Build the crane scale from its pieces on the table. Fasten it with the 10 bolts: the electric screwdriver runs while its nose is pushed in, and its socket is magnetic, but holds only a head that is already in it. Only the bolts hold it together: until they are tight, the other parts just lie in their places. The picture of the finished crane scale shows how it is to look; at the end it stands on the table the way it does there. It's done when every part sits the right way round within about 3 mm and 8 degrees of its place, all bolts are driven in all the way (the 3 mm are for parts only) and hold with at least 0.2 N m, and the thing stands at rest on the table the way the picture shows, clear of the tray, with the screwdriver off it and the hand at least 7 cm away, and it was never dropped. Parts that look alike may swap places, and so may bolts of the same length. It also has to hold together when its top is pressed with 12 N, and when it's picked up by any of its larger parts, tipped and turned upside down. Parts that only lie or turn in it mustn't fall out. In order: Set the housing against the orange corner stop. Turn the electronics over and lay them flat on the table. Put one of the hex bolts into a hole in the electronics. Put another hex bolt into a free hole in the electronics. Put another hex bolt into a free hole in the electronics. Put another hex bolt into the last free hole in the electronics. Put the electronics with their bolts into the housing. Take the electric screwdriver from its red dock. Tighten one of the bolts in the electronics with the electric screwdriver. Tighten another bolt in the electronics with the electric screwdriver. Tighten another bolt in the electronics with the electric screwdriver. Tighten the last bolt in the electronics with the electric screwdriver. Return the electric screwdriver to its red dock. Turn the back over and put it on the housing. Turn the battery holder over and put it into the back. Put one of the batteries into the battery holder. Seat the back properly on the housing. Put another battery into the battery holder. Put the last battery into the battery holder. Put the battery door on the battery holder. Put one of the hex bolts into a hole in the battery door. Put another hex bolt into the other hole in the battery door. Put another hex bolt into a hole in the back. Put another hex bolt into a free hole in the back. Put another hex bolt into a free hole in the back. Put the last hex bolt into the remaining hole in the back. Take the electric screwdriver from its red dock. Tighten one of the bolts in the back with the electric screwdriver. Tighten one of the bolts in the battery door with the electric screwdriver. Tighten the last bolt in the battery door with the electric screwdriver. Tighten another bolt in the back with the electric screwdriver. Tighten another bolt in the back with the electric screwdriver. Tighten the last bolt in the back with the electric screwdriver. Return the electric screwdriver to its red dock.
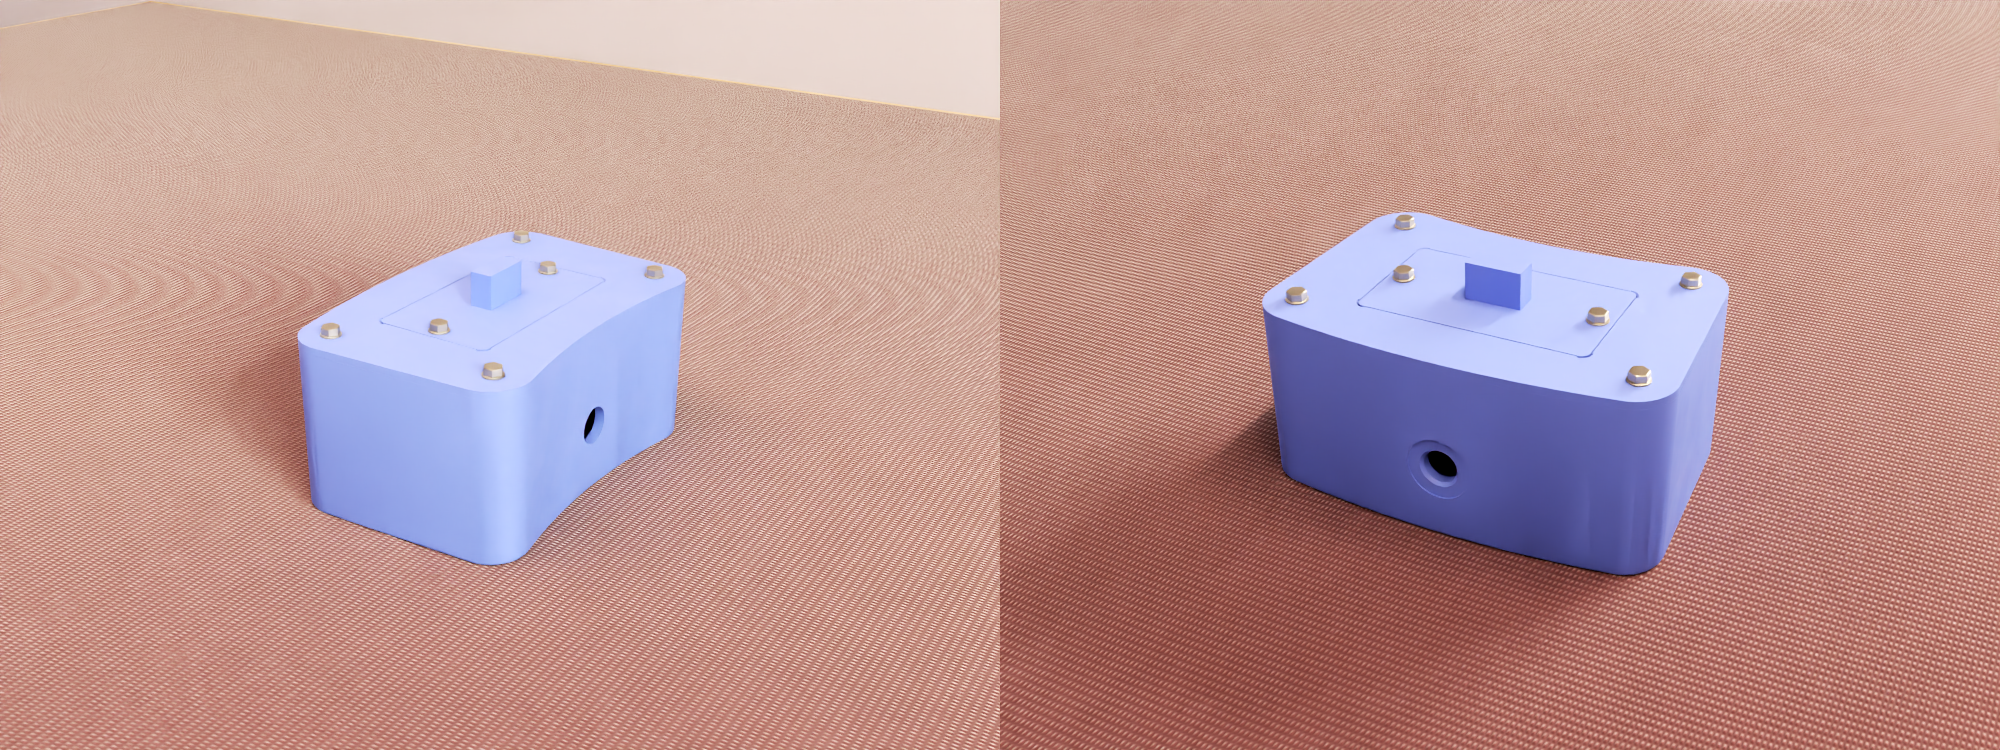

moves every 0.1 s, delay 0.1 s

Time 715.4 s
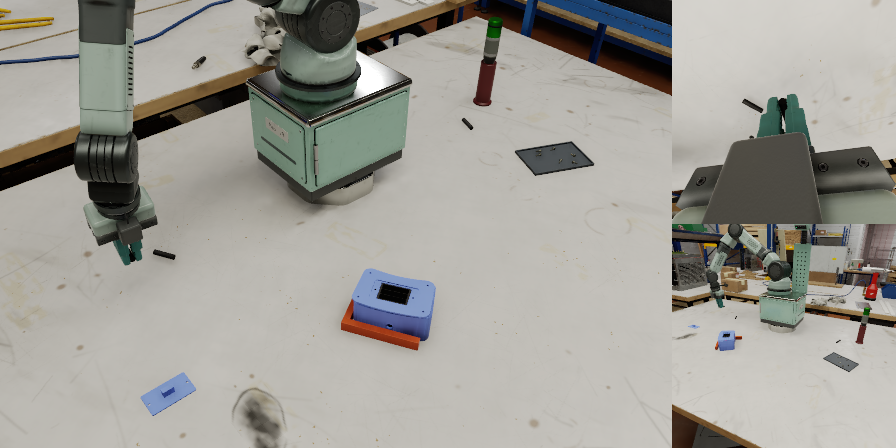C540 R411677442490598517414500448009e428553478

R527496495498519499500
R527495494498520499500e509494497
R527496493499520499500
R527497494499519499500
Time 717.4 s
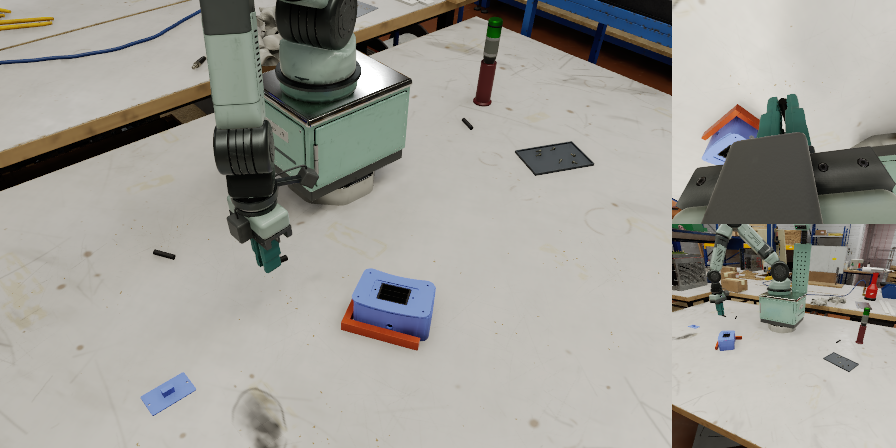C540 R470673432507600506438500578009e464541464

R527500498499519501500
R527501498499519501500
R526501498499519501500
R527501498499519502500
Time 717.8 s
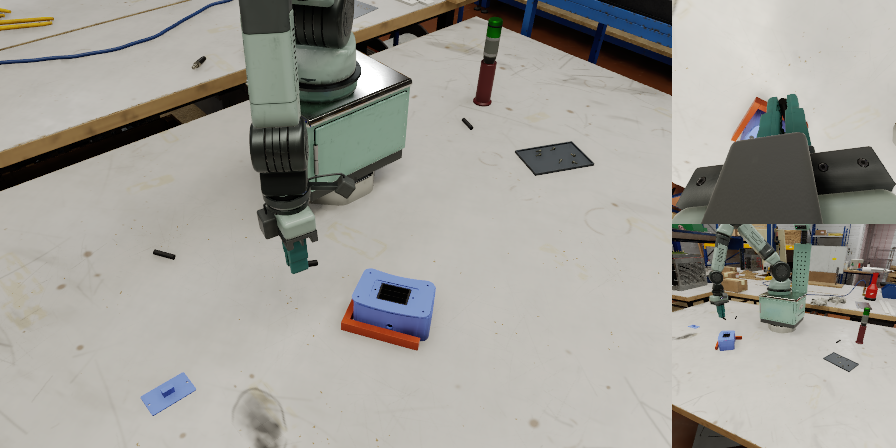C540 R481673431506600502463500593009e475539462

R527502498500519502500
R527502499500519501500
R526503499500519501500
R527503500500519502500
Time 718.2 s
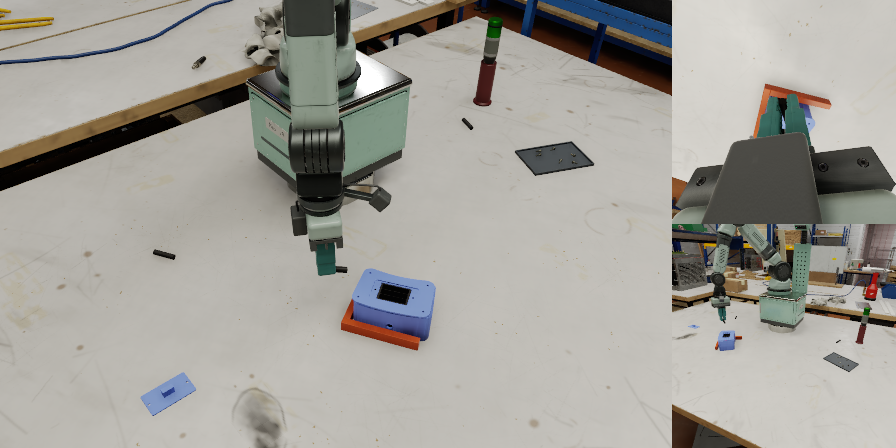C540 R493674431504600500491500600009e488539461

R530503500500519502500
R533505501500518502500
R537509502500517501500
R535512503500513501500
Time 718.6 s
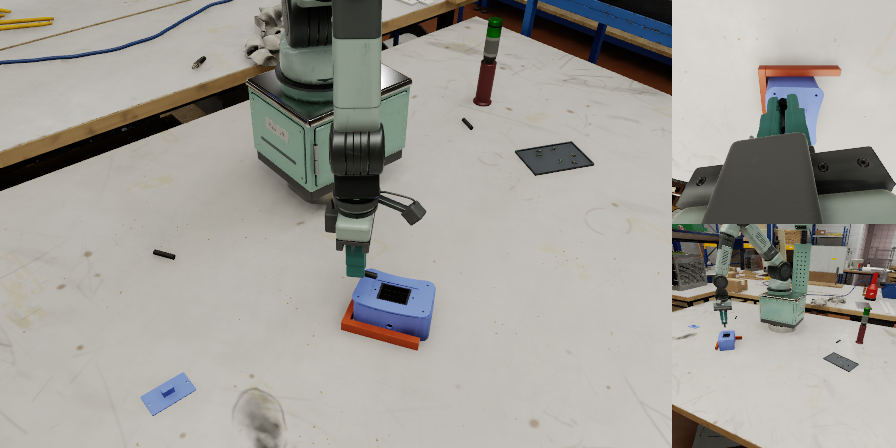C540 R506675431501600500518500598009e502541461

R526512502500507500500
R515512502
R506510502
R502507502500500500500
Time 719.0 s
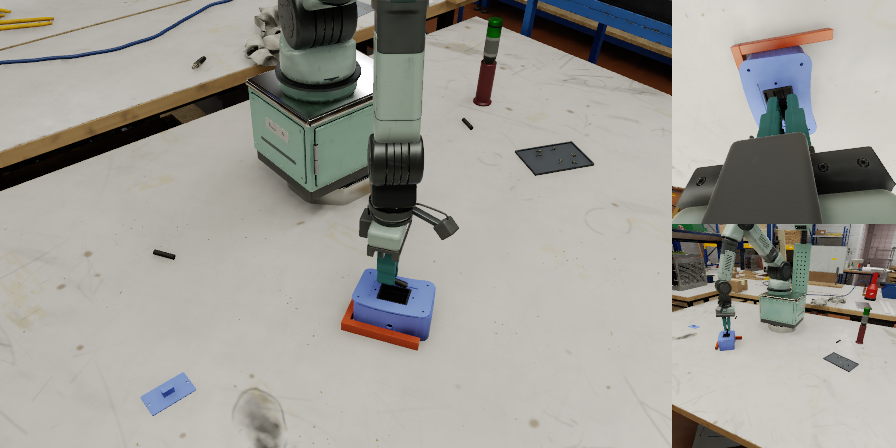C540 R517680432501600500531500595009e513545460

hold
hold
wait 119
R500501501
R499502502
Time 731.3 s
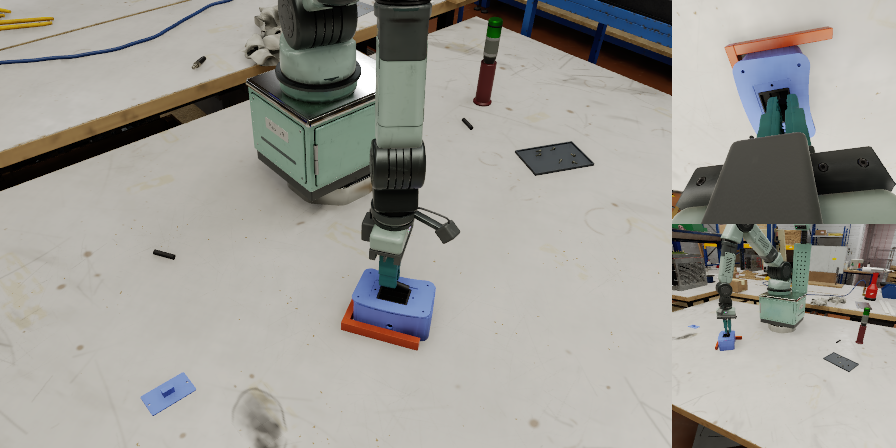C540 R517682432501600500531500595009e513546459

R499503502
R500504501
R501504500
R501504499
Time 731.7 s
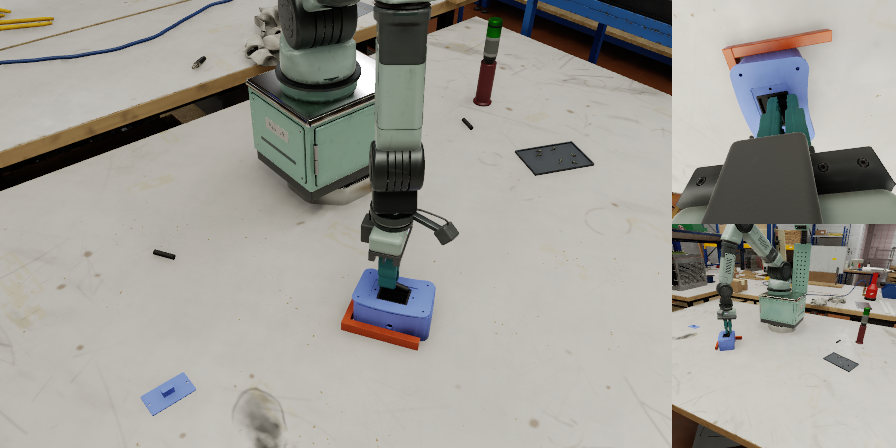C540 R517684433501600500531500595009e513547459

R501504499
R501504499
hold
R501501499500500500515
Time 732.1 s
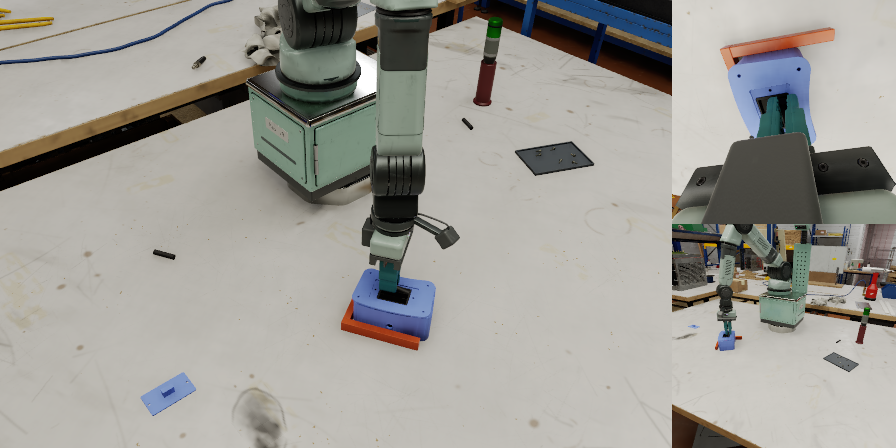C540 R518685433501600500531500595009e513549458

R501501499500500500505
hold
hold
hold
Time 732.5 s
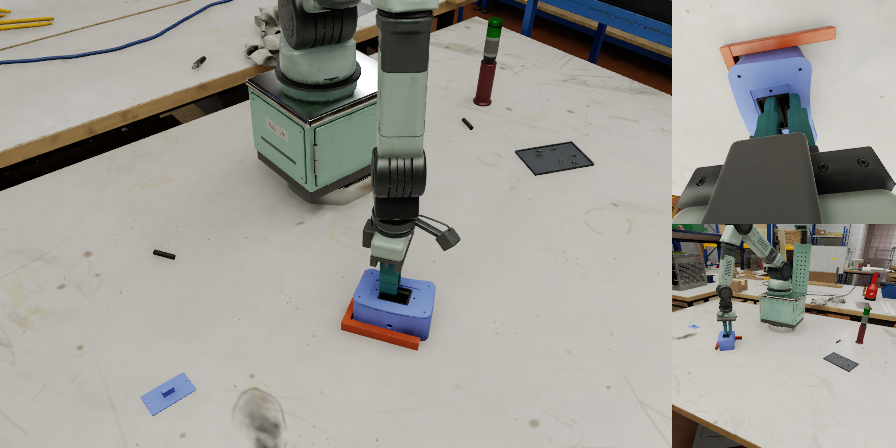C540 R518686432501600500531500595014e514549457

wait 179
R500497500
R500491500
R501487498
R504485492
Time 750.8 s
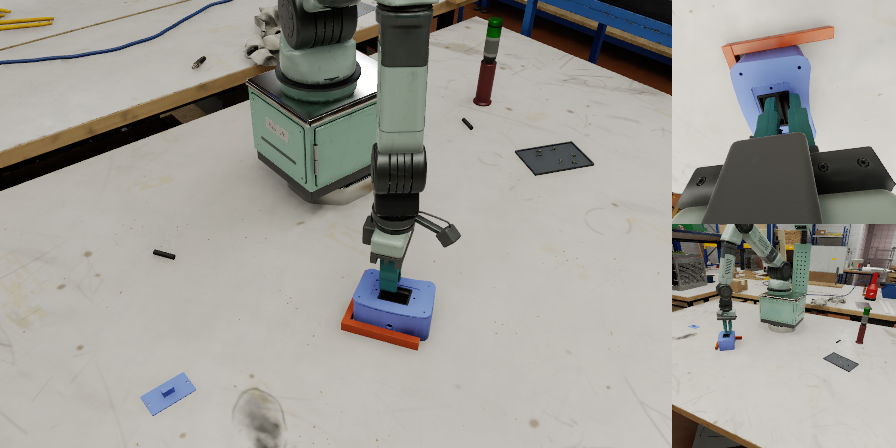C540 R518683432501600500531500595014e514548458

R506490489500500500540e501496504
R504500492500500500540
R502506495500500500540
R500505498500500500540
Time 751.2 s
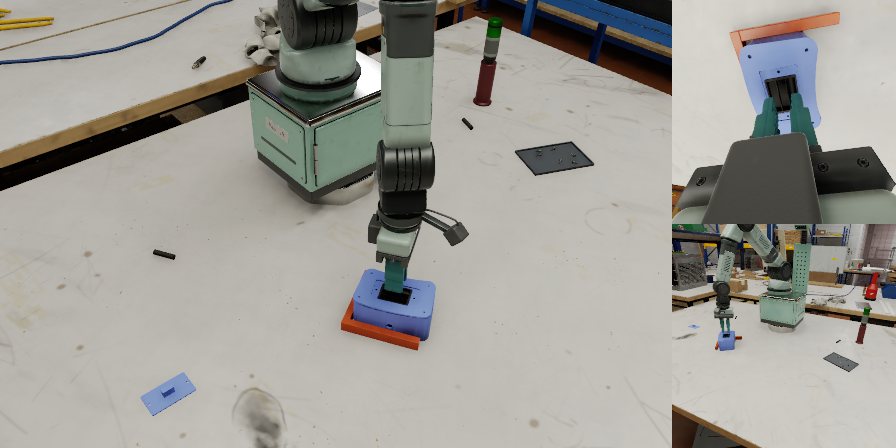C540 R520681429501600500531500595025e514546460

R500502499500500500540
R500500500500500500540
R500500500500500500533
hold
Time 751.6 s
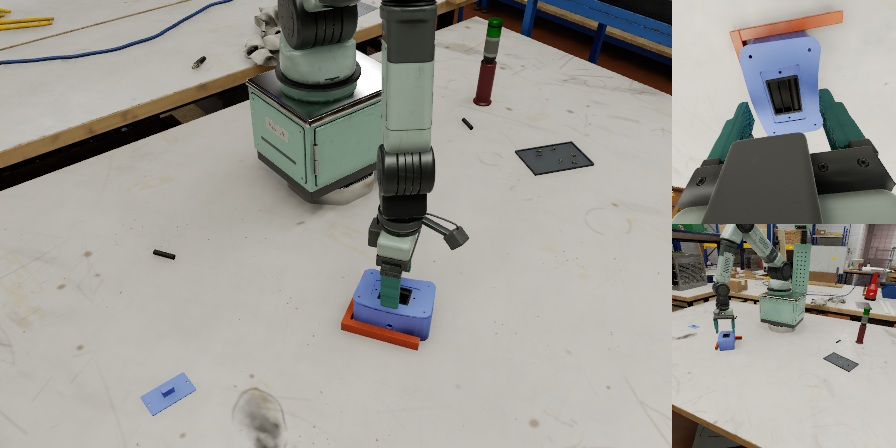C540 R520682428501600500531500595082e514547459

hold
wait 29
R500501500
R500505500
R500508500
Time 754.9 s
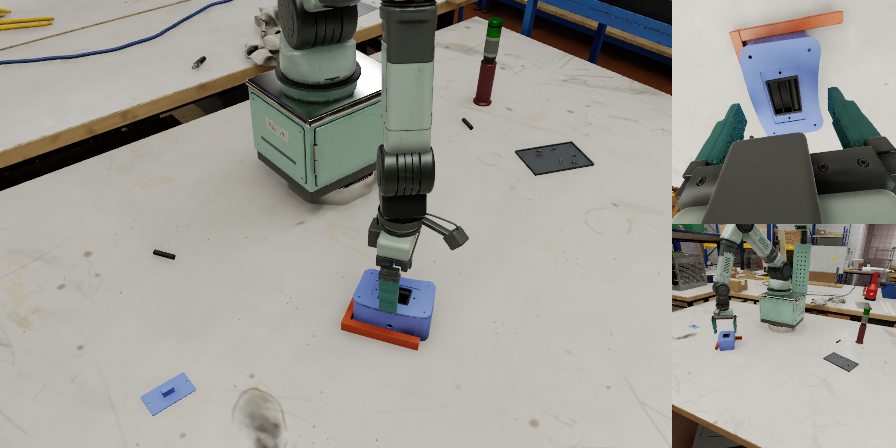C540 R520682428501600500531500595094e514547459

R500508500
R500507500
R500506500
R500505500
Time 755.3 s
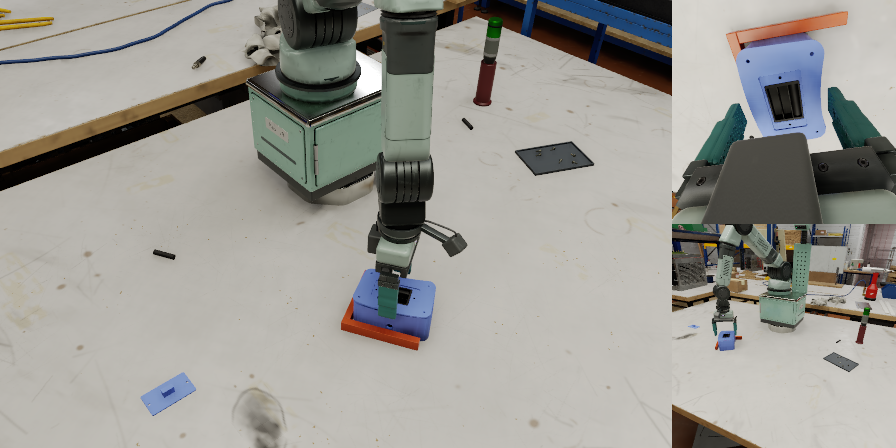C540 R520685428501600500531500595094e515550457

hold
hold
R500500500500501500460
R500500500500501500460
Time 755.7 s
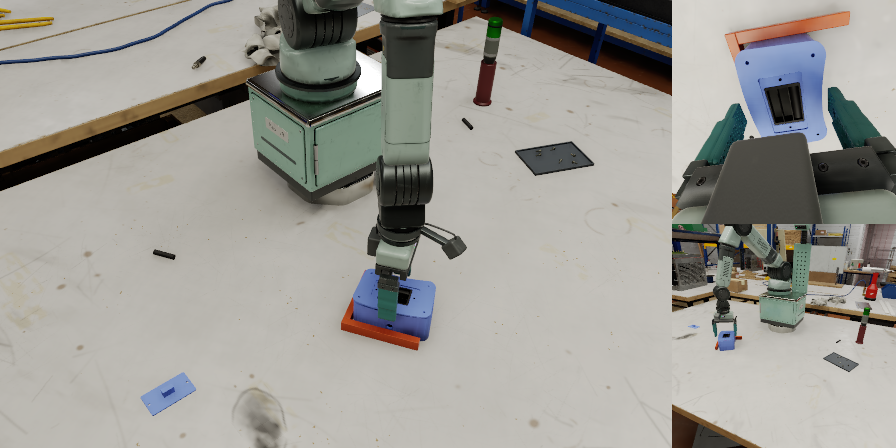C540 R520686428501600500531500595094e515551456

R500500500500500501460
R500500500500499500460
R500500500500500500490
R500500500500500500490
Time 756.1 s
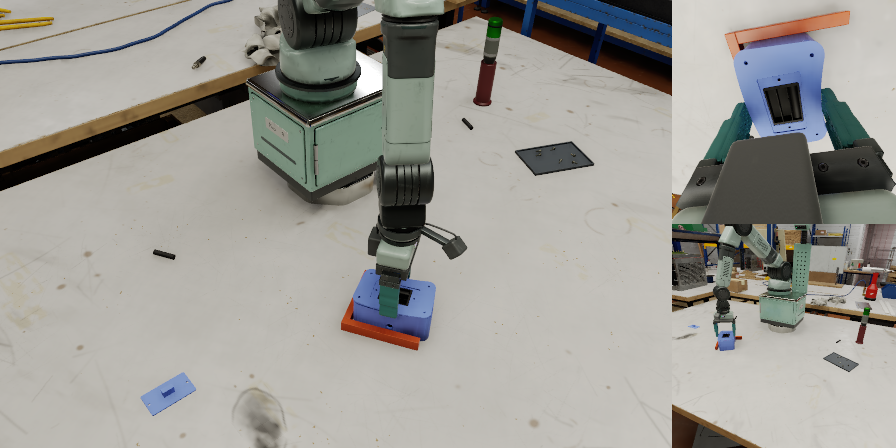C540 R520686428501600500531500595081e515551456

R501500500500500500490
hold
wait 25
R500496500
R500489501
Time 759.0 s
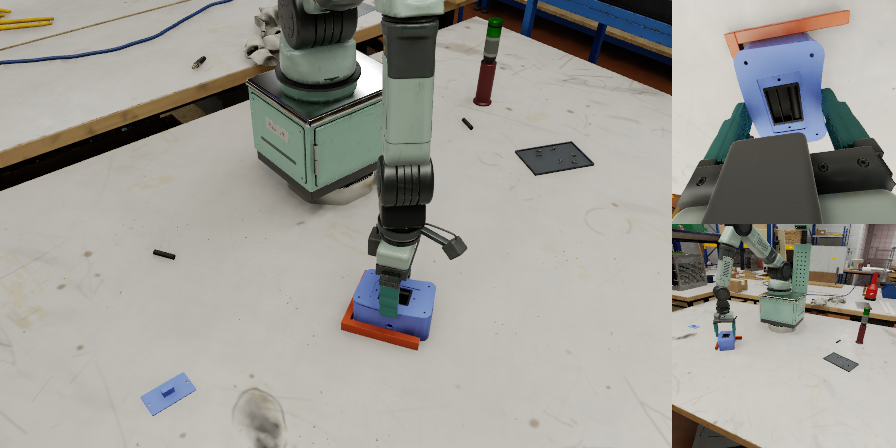C540 R520686428500600500531500595081e515551456

R501477504
R502467509
R507471521
R513485535
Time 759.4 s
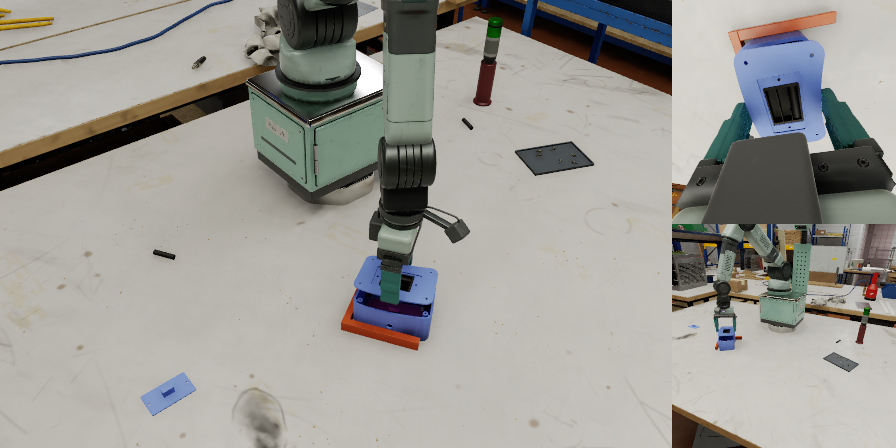C540 R520677430501600500531500595081e515544463

R513497537
R509504528501499500500
R505507516
R503508508
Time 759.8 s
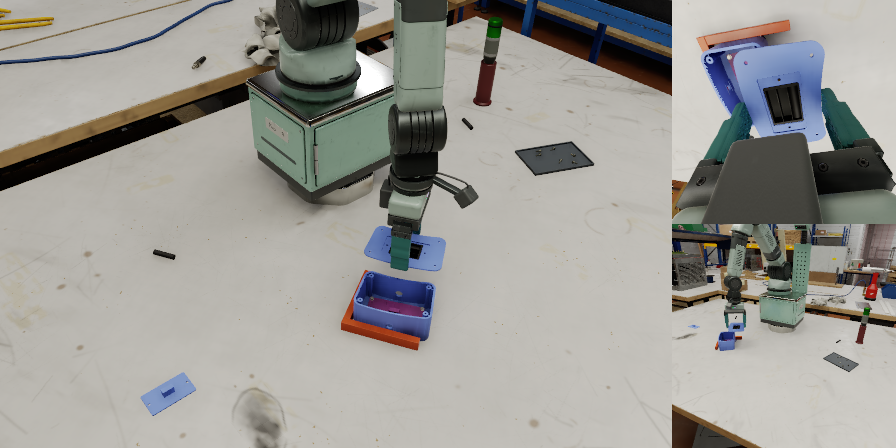C540 R525674443500600500531500595081e518539470

R501505503
hold
R500500500
hold
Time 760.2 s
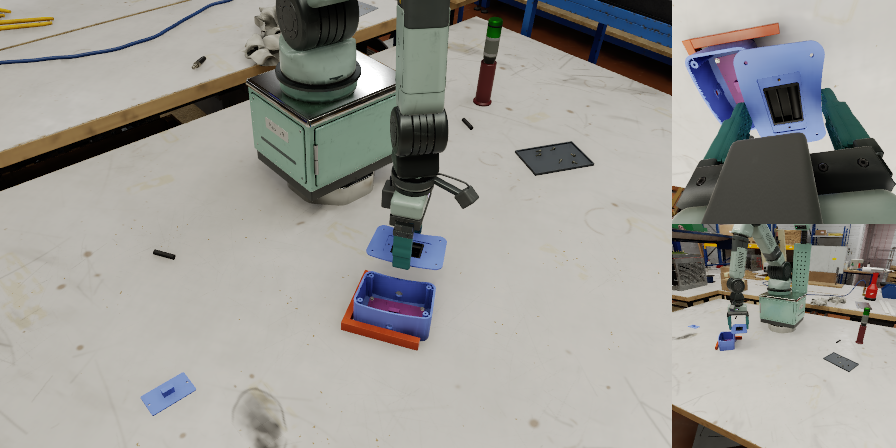C540 R526676446501600501531499595081e519540469

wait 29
R500500499
R498501493
R495502486
R493506474500499500500
R491510465500498500500
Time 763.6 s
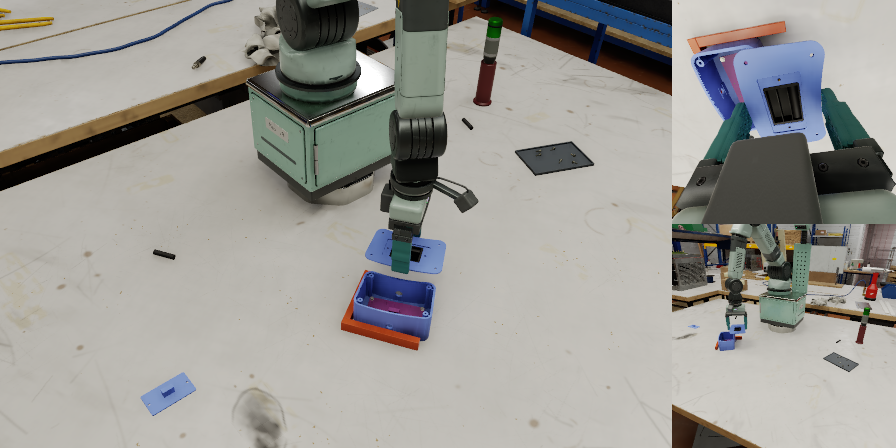C540 R525677443501600500531499595081e518541468

R490514466
R492515476500498500500
R495514487
R498511494
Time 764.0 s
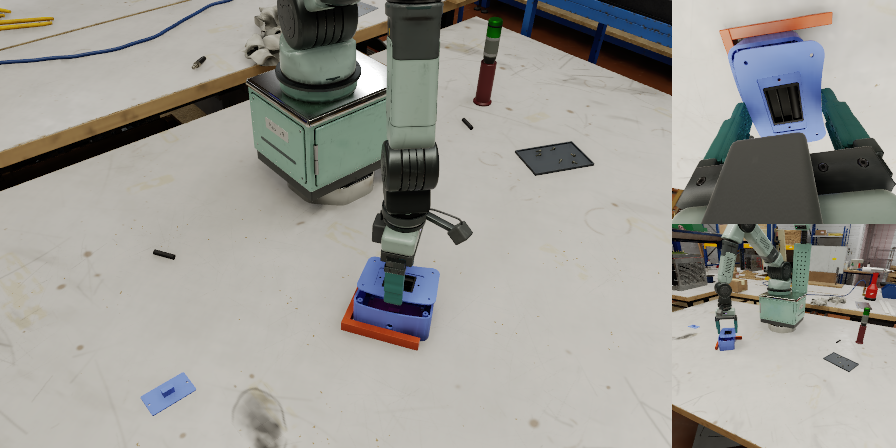C540 R521682430500600501528499596081e516548460

R499508498
R499505499
R499503500
R500502500
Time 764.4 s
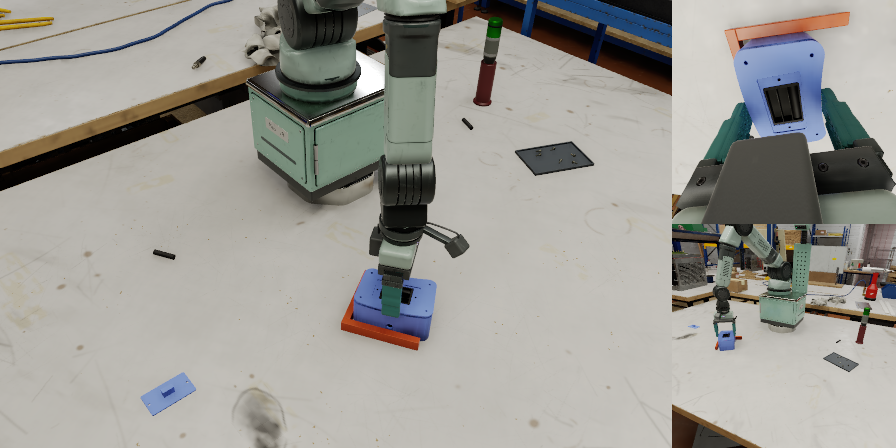C540 R520686428500600501528499596081e516551457

hold
R501501501
hold
R500500502
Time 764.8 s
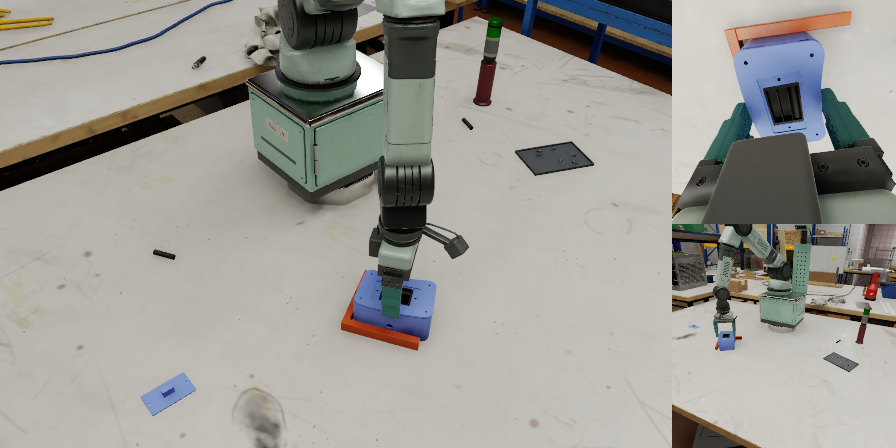C540 R520686428501600500528499596081e515551456

R499500502500500500500
hold
R499500499
hold
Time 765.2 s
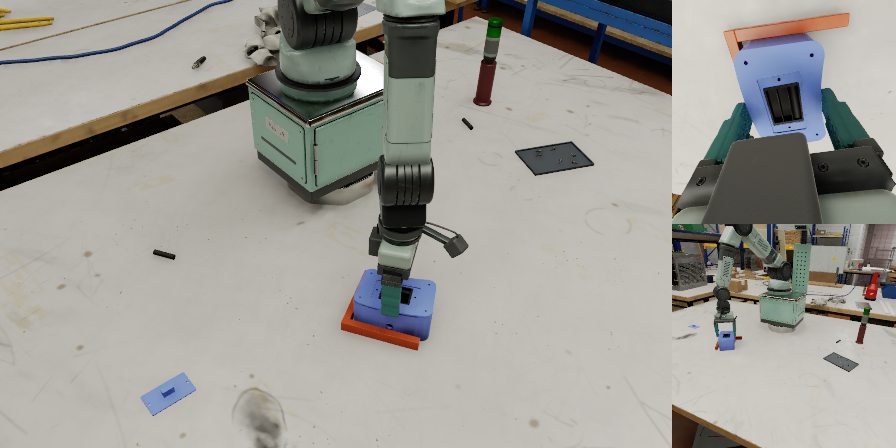C540 R520686429501600500528500596081e515551457

hold
R500500500500500500514
hold
hold
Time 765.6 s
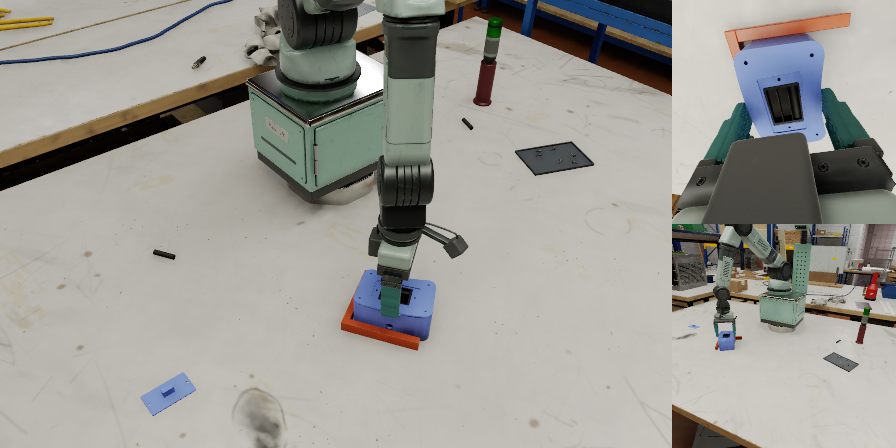C540 R520686429501600500528499596081e515551456

hold
hold
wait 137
R500499500e496499499
R500494500
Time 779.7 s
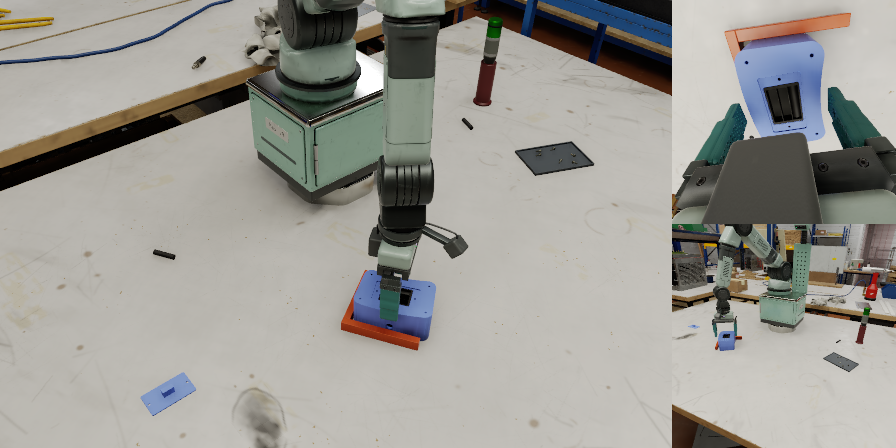C540 R520686429501600500528499596094e515551456

R497487500
R487480500
R474477500500500499460
R462479503500501499460
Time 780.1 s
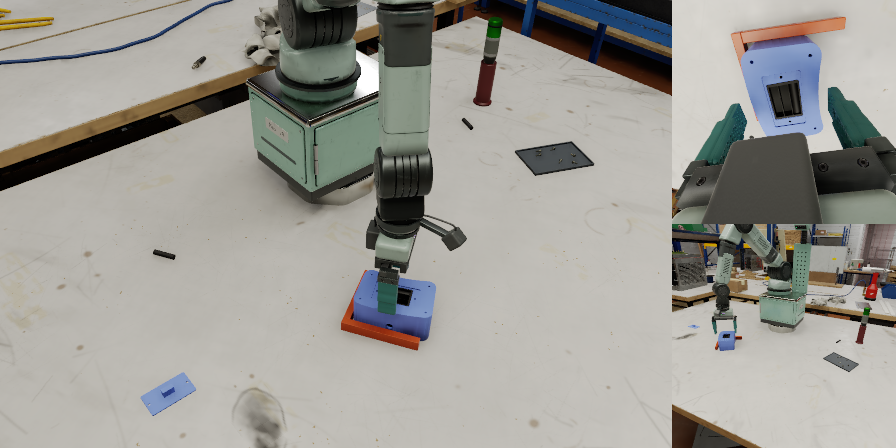C540 R518681429501600500528500596094e512547459

R455485507499501498460
R451489509499501498460
R451490510499501497461
R451493512
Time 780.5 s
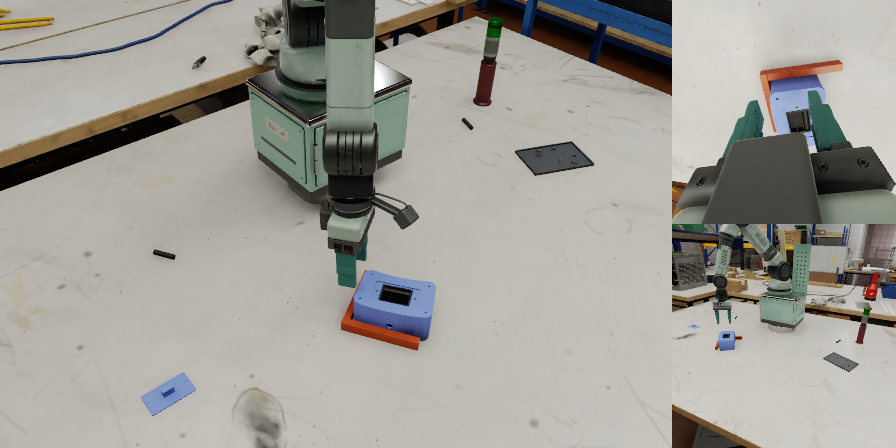C540 R500674431503600499529500596045e496540462

R448495515500501498500
R450497516500501497500
R453497516499501497500
R453498517499501498500
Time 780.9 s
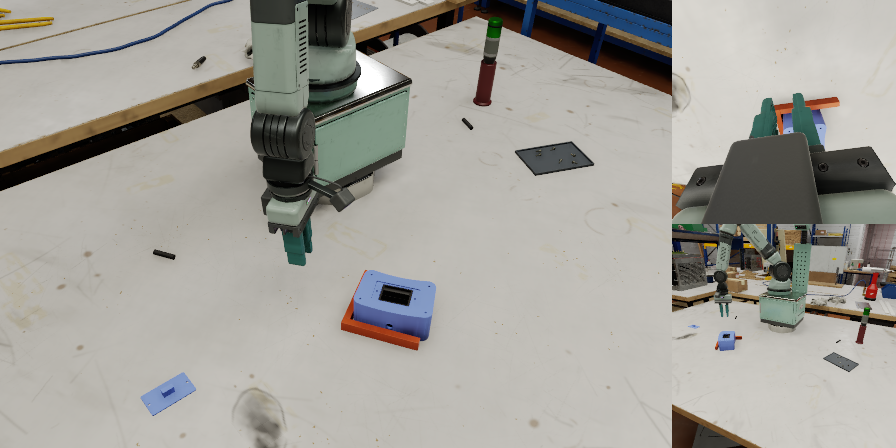C540 R479672437507600498530499595021e476536466

R452499518499501498500
R450501519499501497500
R451502519
R451503518499501498500e457506523
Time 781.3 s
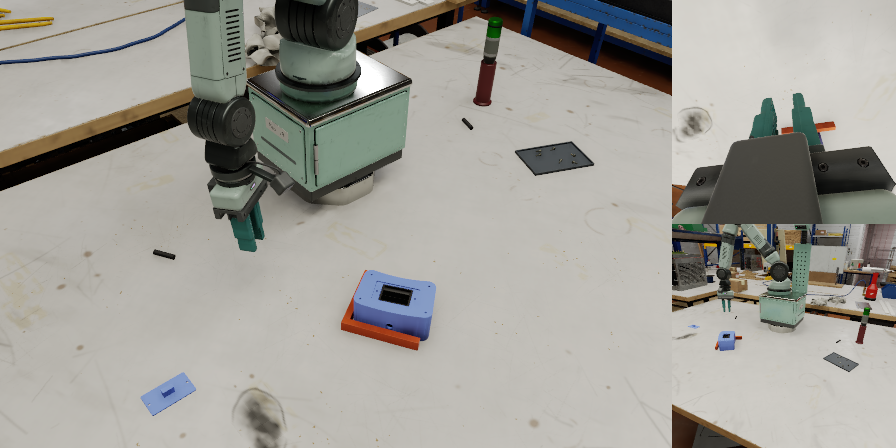C540 R458671444511599496531500595021e457536473

R450505518499501497500
R451505519499501497500
R452506520500501498500
R453509521500501498500
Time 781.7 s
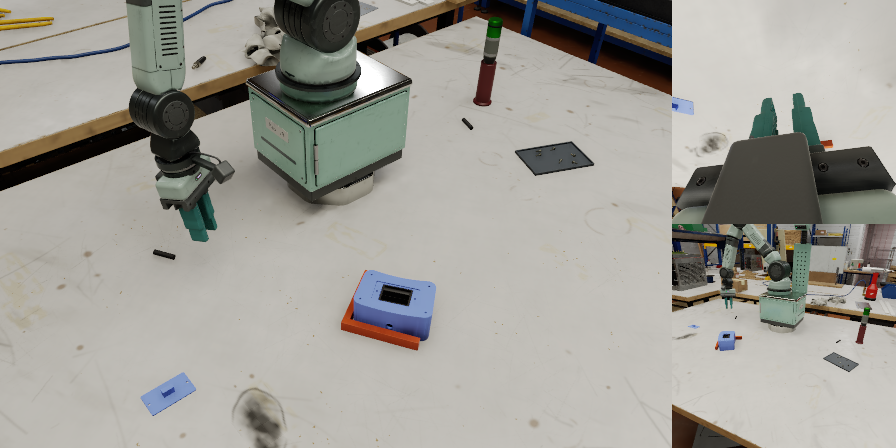C540 R437673452515599495532500595021e440539483

R455511521499501498500
R457513522499501498500
R460516523499501498500
R465522523499501498500
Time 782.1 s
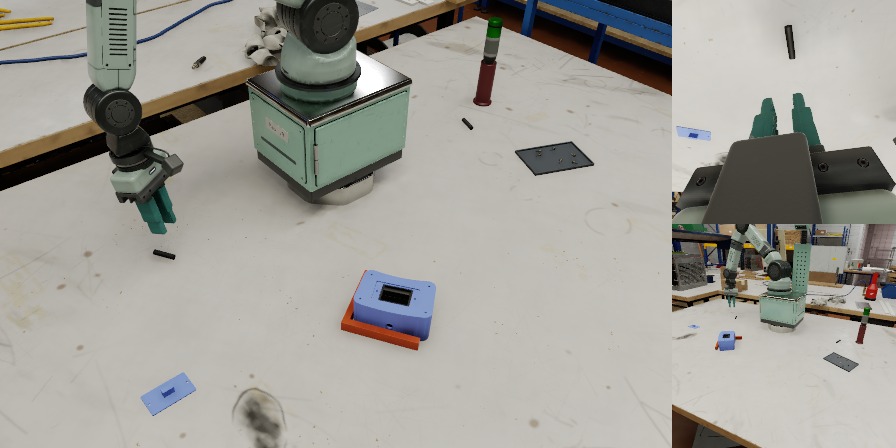C540 R418677461518598493534500594021e426545492

R470526522499501498500
R478528515
R487526508
R494521504
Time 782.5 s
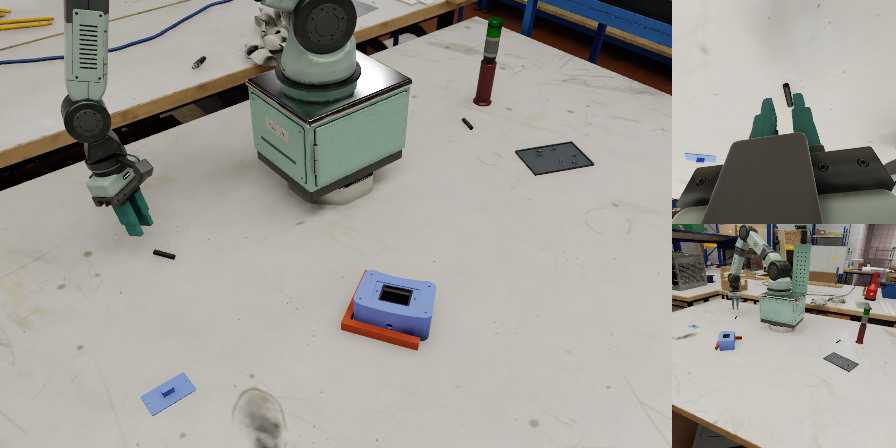C540 R405688470521597492535500594021e415556499

R498513502
R499507500
hold
R500500500
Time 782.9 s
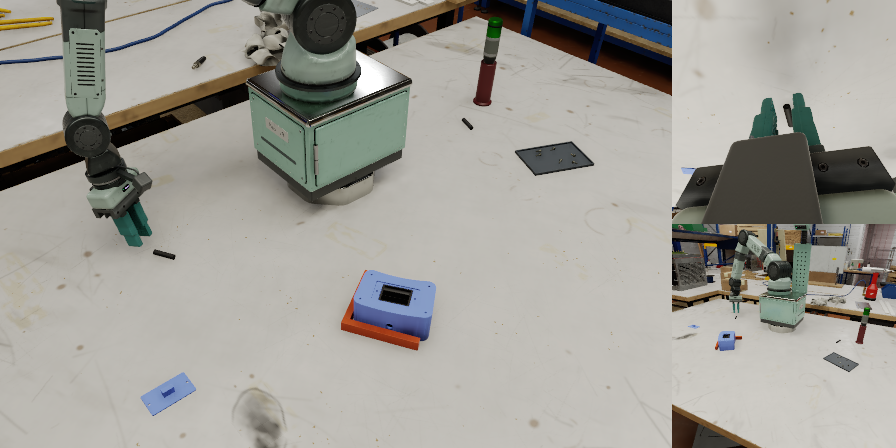C540 R403694471521597492535500594021e411561498

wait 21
R501500500
R506501497501500502500
R513501495502500505500
R519502493504500510500
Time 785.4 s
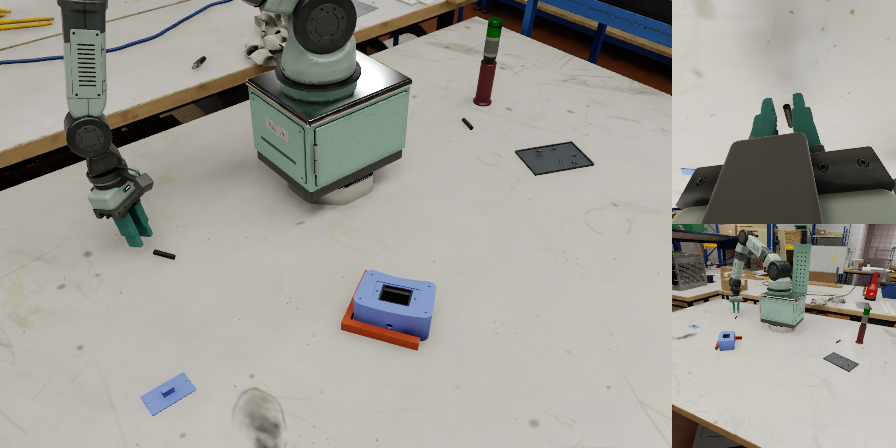C540 R404694471520598492535500594021e412561497

R520503493505500514500
R518503493506500515500
R514502495506500516500
R511501496506500516500
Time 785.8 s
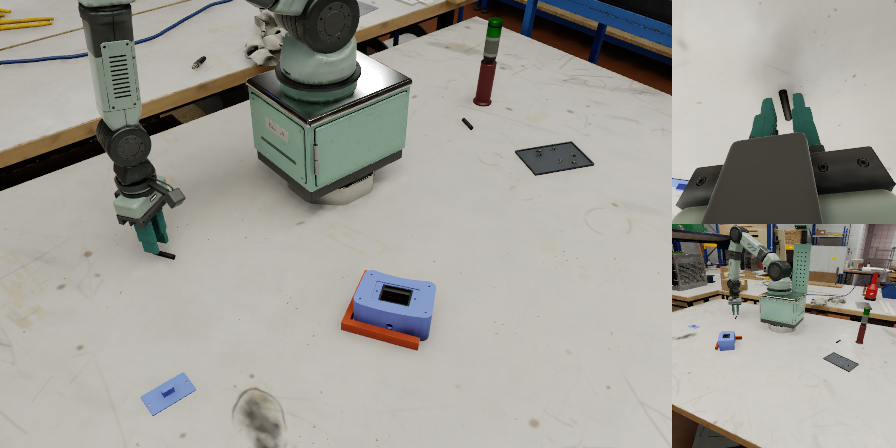C540 R412696468502600499535500594021e424557480

R509500496506500516500
R507502497505500513500
R505503498503500509500
R503505500502500505500
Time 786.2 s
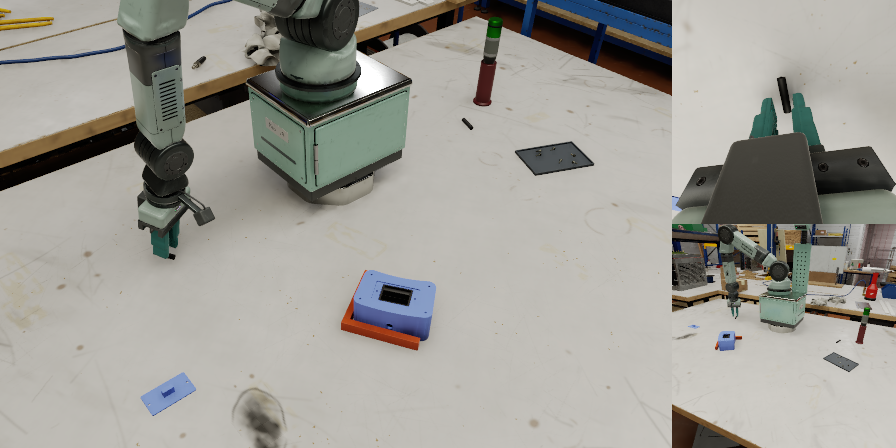C540 R416696466481598507535500594021e444559459

R501505499
R500506500
R500505500
R500504500
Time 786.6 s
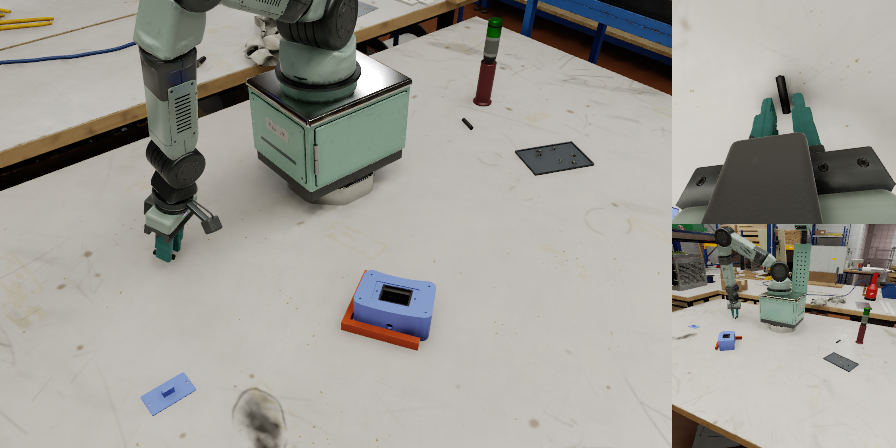C540 R417698466476597509535500594021e448562454

R500504500
hold
hold
R500500500500500500479
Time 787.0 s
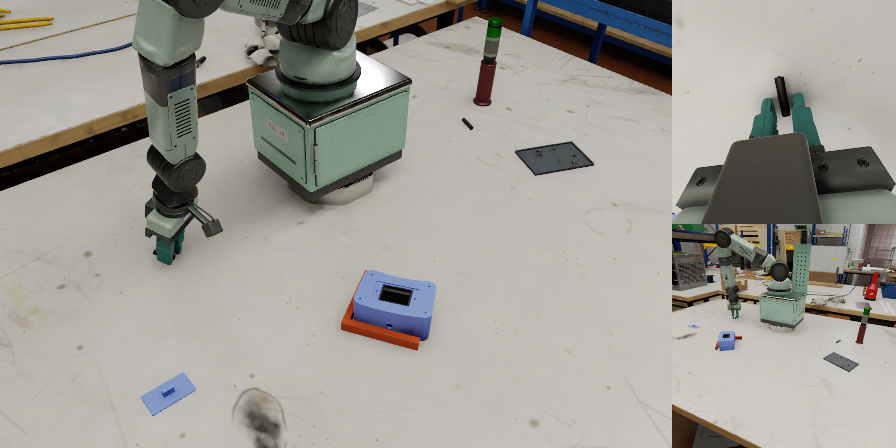C540 R417700466476597509535500594021e447563454

hold
hold
hold
hold
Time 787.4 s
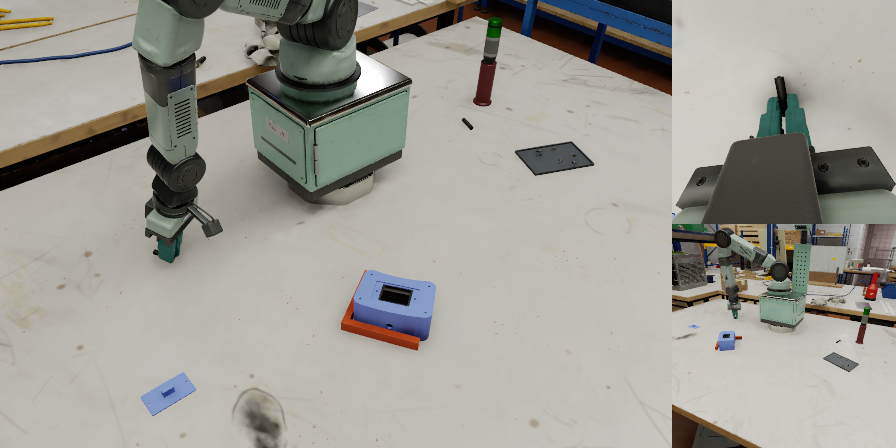C540 R417700466476597509535500594009e447563454

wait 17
R500499500
R500495500
R500488500
R502478497500496500500
R504468492500491499500
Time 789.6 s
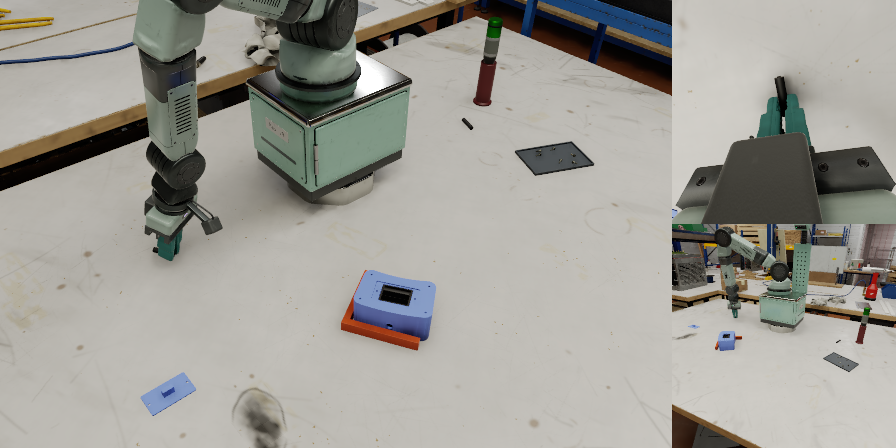C540 R417697466476597509535500594009e448561455

R508467488500486499500
R511473485500483499500
R512480484500482498500
R512485484500481498500
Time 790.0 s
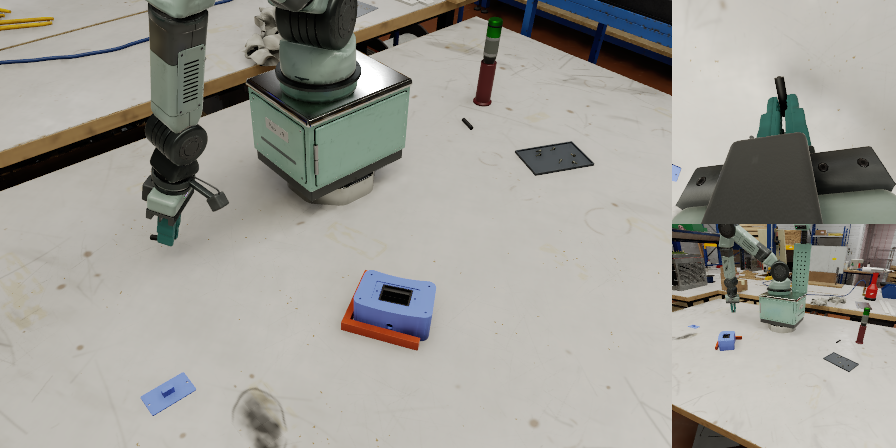C540 R420685462476597504517500599009e455549460

R513489485500481498500
R515491484500481498500
R516492484500481498500
R516492485500481499500
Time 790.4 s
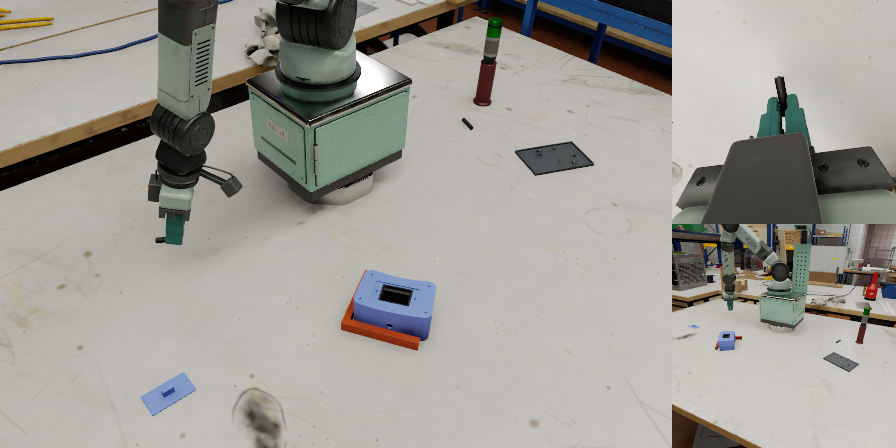C540 R426679455479598498489500599009e459543463

R516493485500481499500
R516494484500481498500
R517495484500481498500
R517496485501481499500
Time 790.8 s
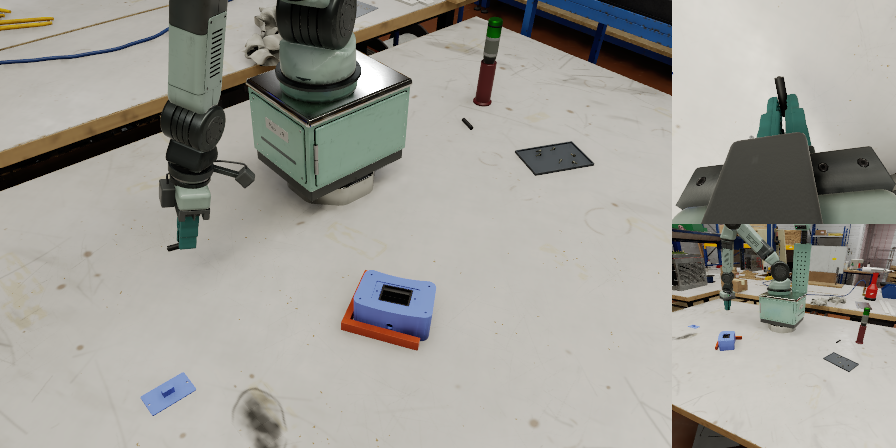C540 R433676448482598492462500592009e461540466

R518496486501481499500
R519496487501481499500
R519497487501481498500
R519498488501481498500
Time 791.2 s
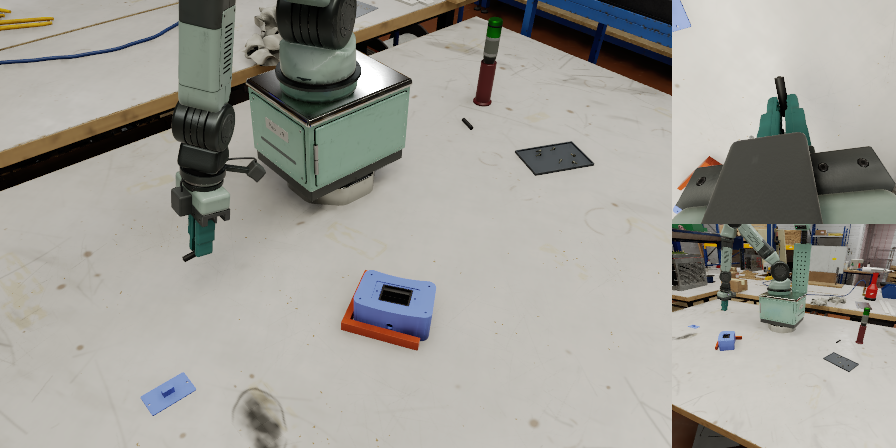C540 R440675442486598489437500578009e464539467

R519499488501481499500
R519499488501481499500
R520499488501481499500
R520498489501481499500
